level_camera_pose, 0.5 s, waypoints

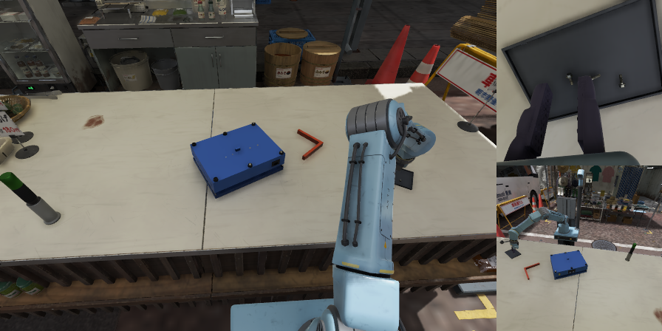R 545 646 613, 20 94 27, 81 -1 -58, 26. Base. Camera 688, 0 72 70, 100 0 0
R636661403520594527581499442026 B500500500

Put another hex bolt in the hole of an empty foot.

R636663403520594527582499442026
